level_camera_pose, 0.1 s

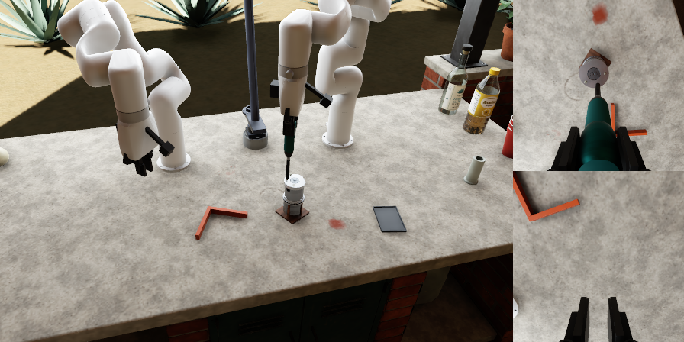R -297 660 891, 0 100 0, -50 0 -87, 17. L 96 595 997, 1 100 -2, -26 -1 -97, 34. Camera 930, 0 61 80, 100 0 0
R426665473500600500450500413017 L524649499501600498474499403034

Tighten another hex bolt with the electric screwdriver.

L524650499501600498474499403000
